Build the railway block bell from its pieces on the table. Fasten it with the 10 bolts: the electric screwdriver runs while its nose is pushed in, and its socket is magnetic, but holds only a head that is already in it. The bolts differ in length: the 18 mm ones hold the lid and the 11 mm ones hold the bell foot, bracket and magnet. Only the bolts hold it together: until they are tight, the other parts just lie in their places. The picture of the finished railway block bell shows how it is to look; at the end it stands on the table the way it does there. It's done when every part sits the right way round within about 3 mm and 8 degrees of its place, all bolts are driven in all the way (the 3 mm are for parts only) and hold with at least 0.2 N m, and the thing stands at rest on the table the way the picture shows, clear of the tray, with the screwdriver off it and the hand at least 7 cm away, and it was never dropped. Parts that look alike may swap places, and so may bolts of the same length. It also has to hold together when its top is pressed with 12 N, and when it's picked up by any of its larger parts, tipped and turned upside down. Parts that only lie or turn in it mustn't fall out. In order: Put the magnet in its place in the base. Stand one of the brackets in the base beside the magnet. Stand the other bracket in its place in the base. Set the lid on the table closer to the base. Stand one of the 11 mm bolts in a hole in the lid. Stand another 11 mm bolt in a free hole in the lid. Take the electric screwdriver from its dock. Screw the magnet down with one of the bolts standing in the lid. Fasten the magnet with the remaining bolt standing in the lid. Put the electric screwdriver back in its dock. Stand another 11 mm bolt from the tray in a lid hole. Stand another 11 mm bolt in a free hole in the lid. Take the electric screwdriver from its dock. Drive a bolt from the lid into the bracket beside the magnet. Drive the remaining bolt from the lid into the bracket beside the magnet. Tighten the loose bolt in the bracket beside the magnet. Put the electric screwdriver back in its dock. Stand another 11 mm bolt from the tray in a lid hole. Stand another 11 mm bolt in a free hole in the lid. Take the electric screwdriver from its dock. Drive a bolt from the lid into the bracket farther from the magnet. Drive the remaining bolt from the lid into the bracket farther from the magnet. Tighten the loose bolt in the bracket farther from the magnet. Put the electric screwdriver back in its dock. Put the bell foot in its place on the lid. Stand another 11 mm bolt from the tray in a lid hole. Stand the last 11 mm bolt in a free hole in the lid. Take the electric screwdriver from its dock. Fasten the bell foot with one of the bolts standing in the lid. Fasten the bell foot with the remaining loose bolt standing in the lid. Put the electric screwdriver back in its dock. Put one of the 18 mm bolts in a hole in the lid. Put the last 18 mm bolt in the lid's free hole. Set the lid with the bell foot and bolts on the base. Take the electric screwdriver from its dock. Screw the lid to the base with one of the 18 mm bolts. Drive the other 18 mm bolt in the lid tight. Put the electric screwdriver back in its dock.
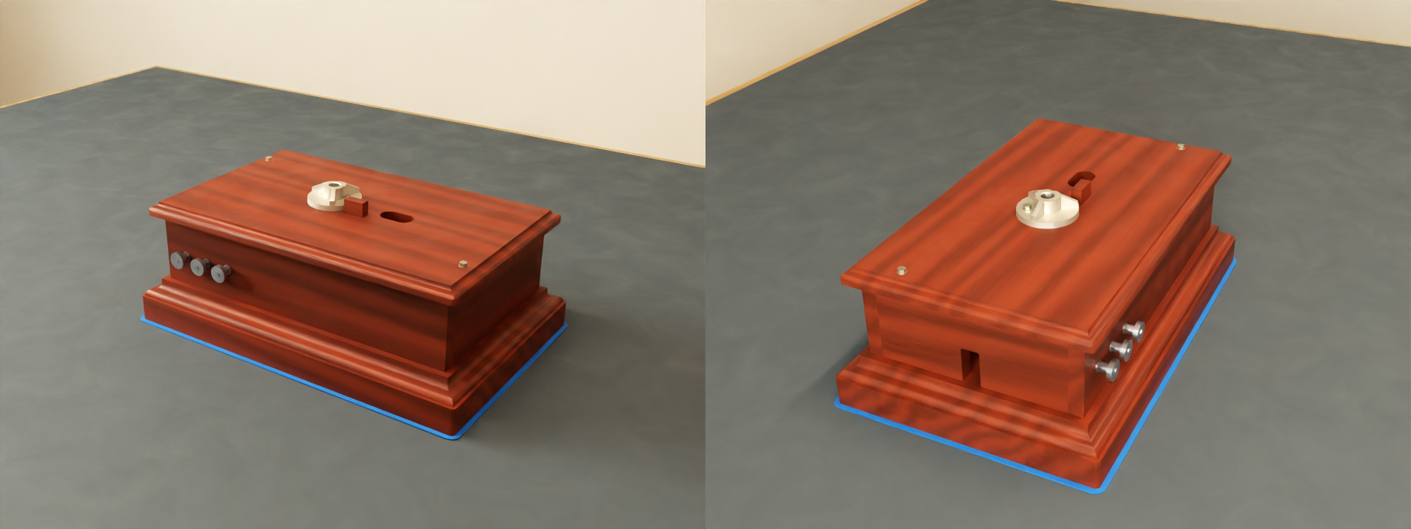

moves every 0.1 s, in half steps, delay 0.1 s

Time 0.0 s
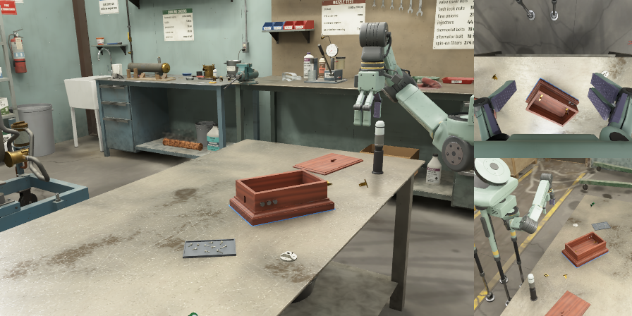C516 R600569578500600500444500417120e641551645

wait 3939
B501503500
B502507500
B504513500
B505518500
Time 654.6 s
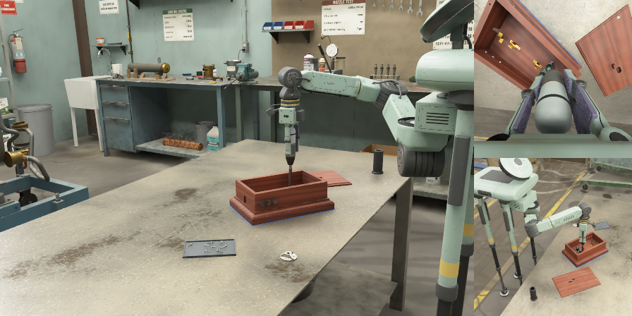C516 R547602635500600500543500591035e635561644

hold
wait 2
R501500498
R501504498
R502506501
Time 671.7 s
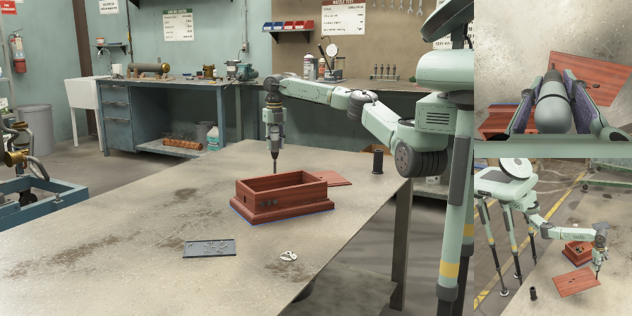C516 R538613695500600500593500537035e611569644

R500506500
R500502500
R500496500
R498494499500482500500
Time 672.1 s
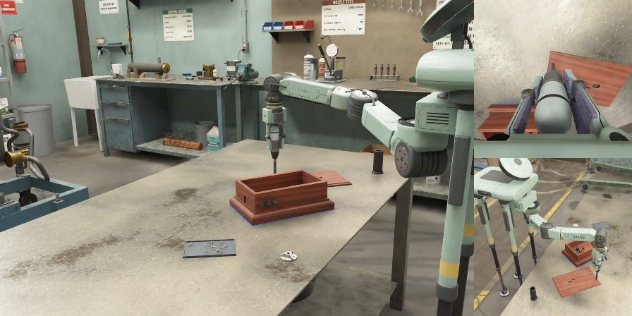C516 R538613695500600500593500537035e611568644

R498494499500462500500
R500492500500442500500
R500494500500428500500
R500498500500446500500
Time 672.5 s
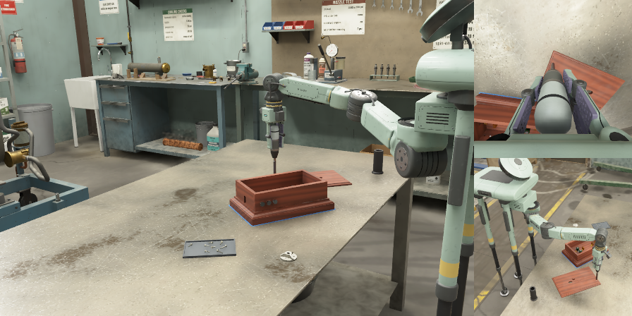C516 R538612695500600500580500560035e611568644

R500502500500474500500
R502504501
R502506501
R500510500
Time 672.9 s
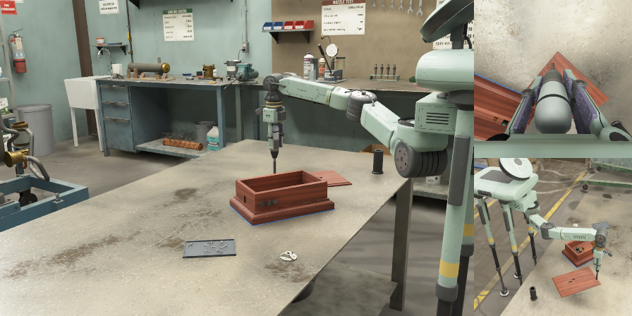C516 R538612695500600500562500578035e611569644

R500512500
hold
hold
hold
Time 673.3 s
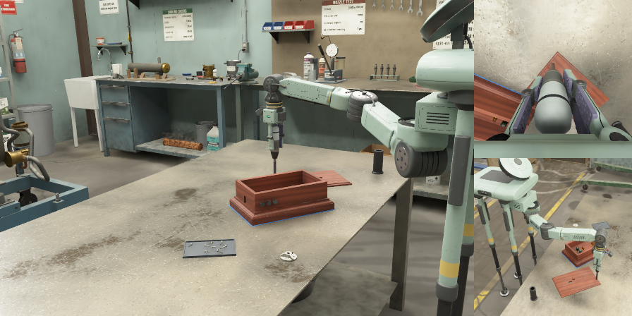C516 R538613695500600500562500578035e611569644

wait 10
R500504500
R500500500
R500496500
R498490499
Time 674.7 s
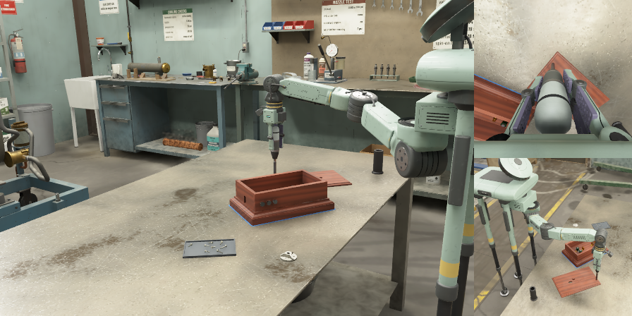C516 R538613695500600500562500578035e611569644

R498482499
R501474498
R502466494500496500500
R503458486500492500500
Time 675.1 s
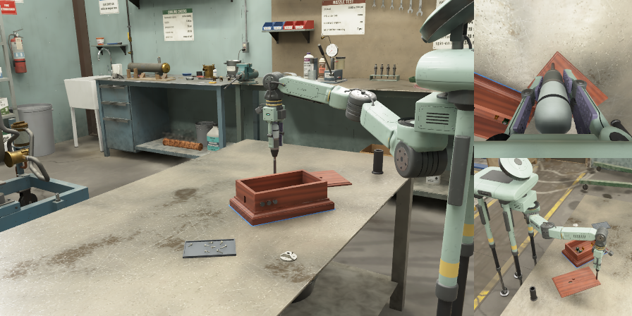C516 R538610695500600500562500578035e610568644

R506450468500486500500
R511442449500482500500
R516440431500478500500
R519440417500474500500
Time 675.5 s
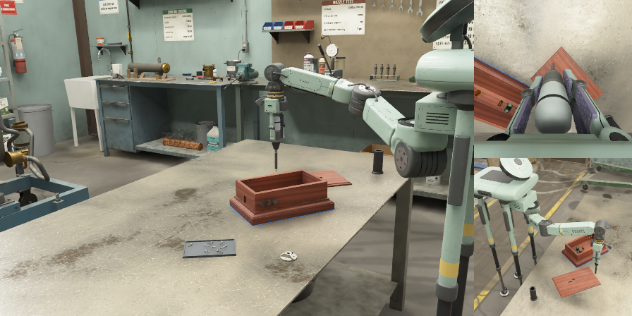C516 R540599687500600500553500585035e617561643

R521448407498474499500
R522456404498474499500
R521464401498474499500
R521466397498474499500
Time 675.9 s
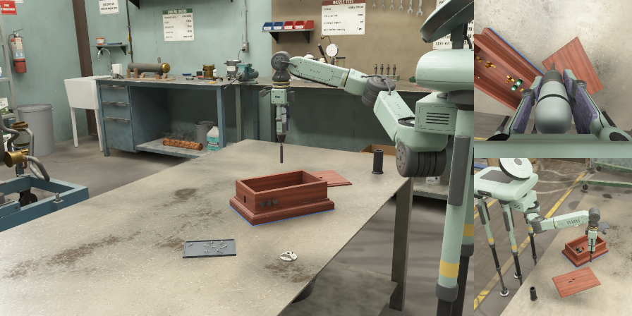C516 R544589667500600501535499594035e628555641

R523472397496476499500e530492499
R523478397496474499500
R521484395498472499500
R521490395498474499500
